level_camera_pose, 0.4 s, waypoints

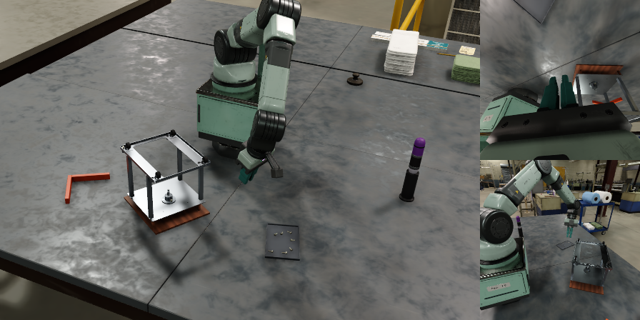R 53 858 1296, -21 92 34, -70 10 -71, 10. Camera 1026, 2 53 85, 100 -4 0
R513714574479592534430510429010

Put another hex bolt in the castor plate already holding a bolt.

R540742565466588534432502426010
